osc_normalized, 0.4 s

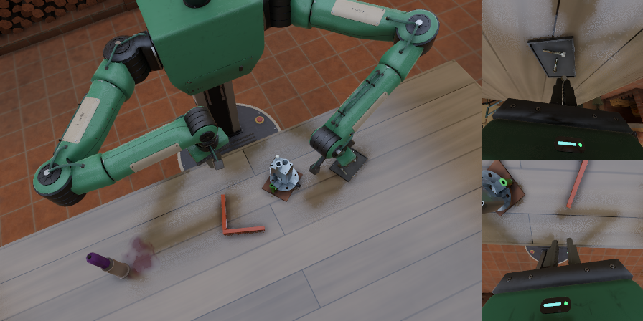R 395 -129 145, 0 0 -100, 21 -98 0, 18. L 505 287 56, -7 55 -83, -99 -12 1, 4. Camera 897 -159 1062, -45 10 -88, 39 92 -9

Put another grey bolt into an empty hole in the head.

[0.000, 0.000, 0.000, 0.000, 0.000, 0.000, 0.68, 0.010, -0.298, 0.388, -0.709, -0.022, -0.028, 0.99]
